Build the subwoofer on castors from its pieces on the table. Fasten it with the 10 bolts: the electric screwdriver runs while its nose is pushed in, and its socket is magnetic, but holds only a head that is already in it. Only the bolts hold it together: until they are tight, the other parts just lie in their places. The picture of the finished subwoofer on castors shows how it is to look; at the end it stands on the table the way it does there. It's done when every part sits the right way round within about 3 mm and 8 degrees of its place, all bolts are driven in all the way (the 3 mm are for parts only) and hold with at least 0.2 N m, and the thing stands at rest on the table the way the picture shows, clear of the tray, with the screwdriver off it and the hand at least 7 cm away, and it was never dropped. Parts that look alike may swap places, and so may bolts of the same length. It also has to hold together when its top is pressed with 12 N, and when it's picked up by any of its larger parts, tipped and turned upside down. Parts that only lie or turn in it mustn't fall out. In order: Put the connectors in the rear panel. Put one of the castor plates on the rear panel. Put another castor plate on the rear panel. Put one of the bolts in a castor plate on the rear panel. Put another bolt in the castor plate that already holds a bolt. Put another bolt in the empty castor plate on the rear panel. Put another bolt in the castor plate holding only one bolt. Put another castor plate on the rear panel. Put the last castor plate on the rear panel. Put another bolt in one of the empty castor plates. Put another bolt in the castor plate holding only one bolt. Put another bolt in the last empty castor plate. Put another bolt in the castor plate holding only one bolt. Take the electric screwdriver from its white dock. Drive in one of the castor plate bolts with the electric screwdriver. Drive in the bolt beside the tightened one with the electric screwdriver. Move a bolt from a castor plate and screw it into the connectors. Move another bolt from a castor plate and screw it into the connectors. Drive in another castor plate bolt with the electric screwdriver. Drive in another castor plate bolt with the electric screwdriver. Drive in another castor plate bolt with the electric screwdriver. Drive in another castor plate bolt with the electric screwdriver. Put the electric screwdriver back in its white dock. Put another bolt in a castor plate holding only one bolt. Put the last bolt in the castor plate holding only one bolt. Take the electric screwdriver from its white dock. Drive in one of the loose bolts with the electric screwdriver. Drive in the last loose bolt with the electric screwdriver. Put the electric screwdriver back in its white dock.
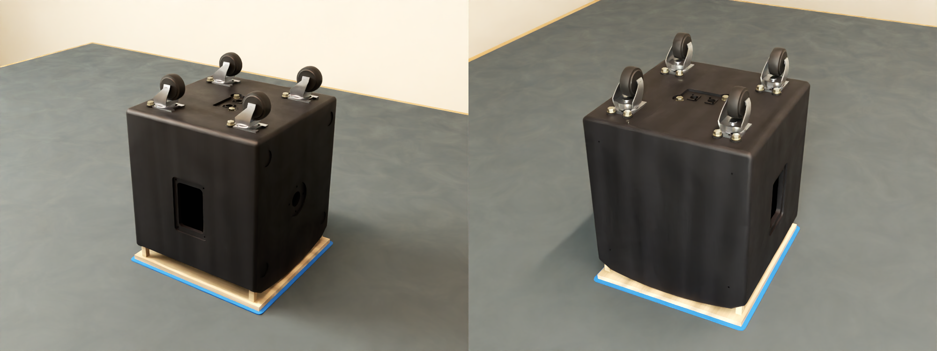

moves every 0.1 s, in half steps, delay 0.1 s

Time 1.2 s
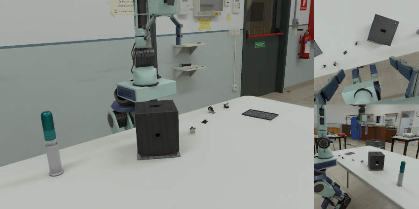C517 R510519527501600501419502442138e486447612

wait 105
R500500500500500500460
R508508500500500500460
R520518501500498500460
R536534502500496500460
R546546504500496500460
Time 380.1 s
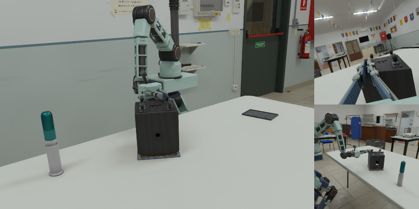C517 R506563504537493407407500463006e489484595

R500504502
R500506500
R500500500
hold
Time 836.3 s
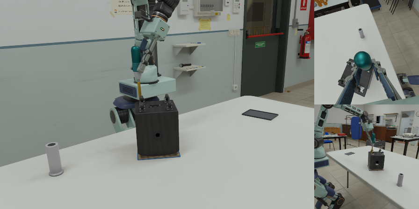C517 R483533501457585469441500581034e484453601

hold
hold
R502508500
hold
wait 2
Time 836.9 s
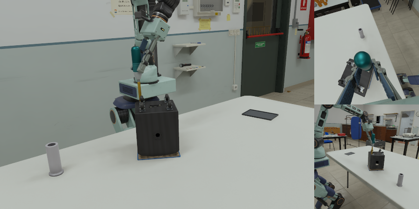C517 R484534501457585469441500581034e484454601

R498508502
hold
R498508502
hold
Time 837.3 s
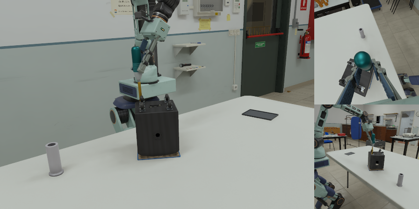C517 R484534501458585468441501581034e484453602

hold
hold
R498510502
hold
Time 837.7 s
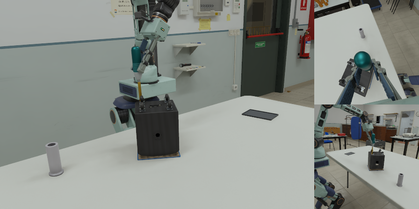C517 R484534501458585468441501581034e484453602

hold
hold
R500508502
hold
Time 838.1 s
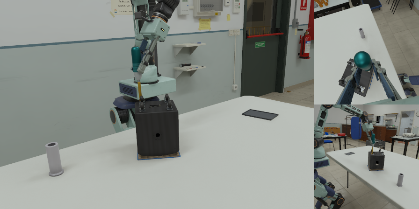C517 R484534501458585468441501581034e484453602

hold
hold
hold
hold
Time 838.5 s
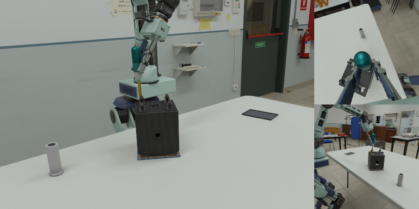C517 R484534501457585468441501581034e484453602

hold
hold
hold
hold
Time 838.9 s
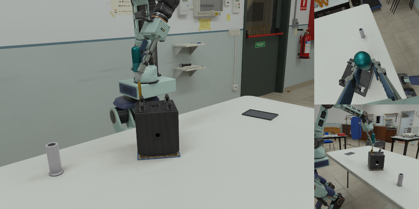C517 R484534501457585468441501581034e484453602

hold
hold
R498510502
hold
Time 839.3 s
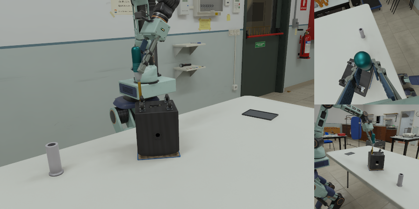C517 R484534501457585468441501581034e484453602

hold
hold
R498510504
hold
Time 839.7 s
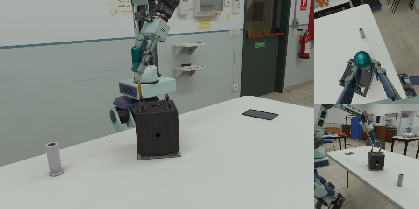C517 R484534501457585468441501581034e484453602

R498510506
R498510504
hold
hold
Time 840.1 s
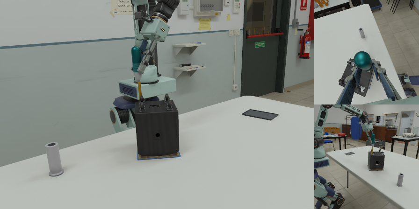C517 R484534501458585468441501581034e484453602

hold
hold
hold
hold
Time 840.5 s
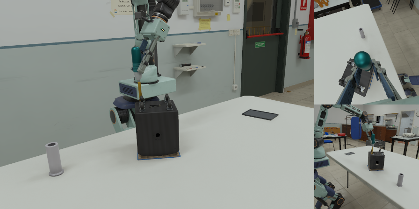C517 R484534501458585468441501581034e484453602

hold
hold
hold
hold
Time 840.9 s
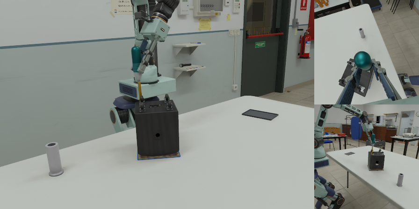C517 R484534501458585468441501581034e484453602

hold
hold
hold
hold
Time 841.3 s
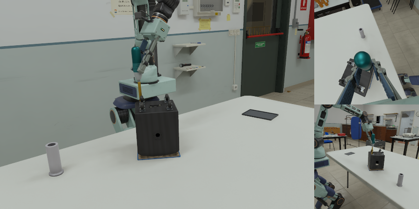C517 R484534501458585468441501581034e484453602

hold
hold
hold
hold
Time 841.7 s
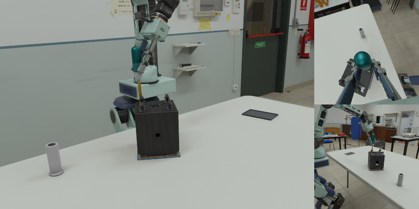C517 R484534501458585468441501581034e484453602

hold
hold
hold
hold
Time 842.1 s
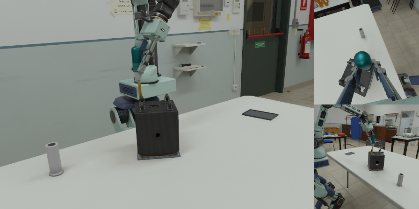C517 R484534501458585468441501581034e484453602

hold
hold
hold
hold
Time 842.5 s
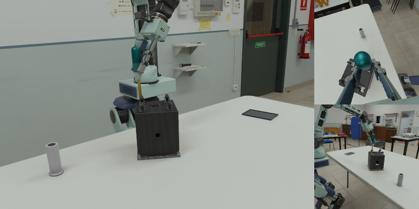C517 R484534501458585468441501581034e484453602

hold
hold
hold
hold
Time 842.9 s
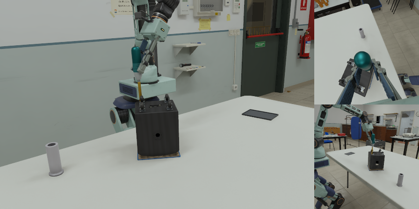C517 R484534501458585468441501581034e484453602

hold
R498506502
R498498500
R498494500
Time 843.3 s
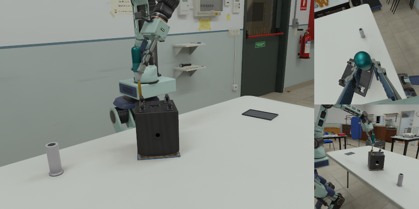C517 R484534501458585468441501581034e484453602

R498492500
R498490500
R500488500
R500490500
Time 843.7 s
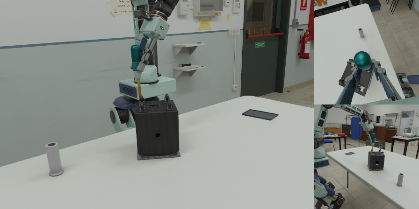C517 R483532501458585470441499581034e484453602

R502492500
hold
hold
R500498500
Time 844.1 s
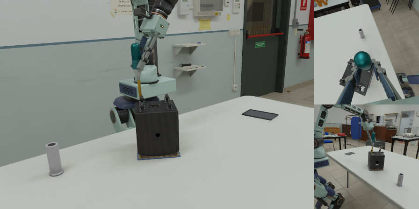C517 R483531501458585470441500581034e484453602

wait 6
R500500502
R500502504
R500502506
hold
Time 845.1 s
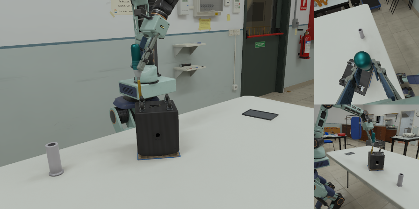C517 R483532501458585470441499581034e484453602

R500500500
R500502500
R500502500
R500500502
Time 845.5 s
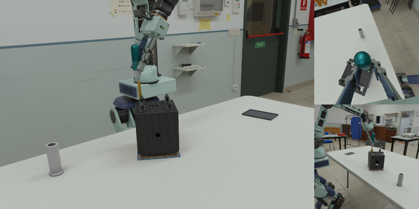C517 R483532501458585470441499581034e484453602

R500502502
hold
hold
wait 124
R500492502498500502500
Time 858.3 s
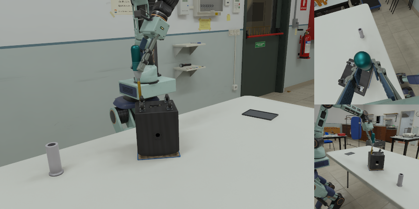C517 R483533501458585470441499581034e484453602

R500484504498500504500
R500482506498500504500
R498484506498500504500
R498490504498500502500
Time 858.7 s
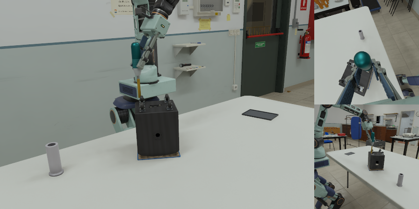C517 R483530502455584469441499581034e485453604

R500494502
hold
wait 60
R500500500
R500502496
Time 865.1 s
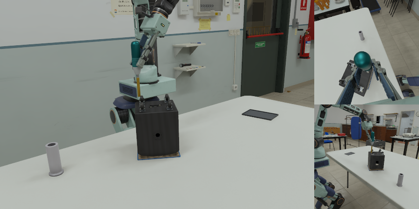C517 R483529502455584468441499581034e485452604

R500504492
R502506492
R502508496
R500508500
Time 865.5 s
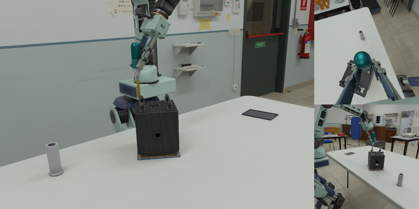C517 R483531501455584468441499581034e485453603

R500508502
R500506502
R500506500
R500504500
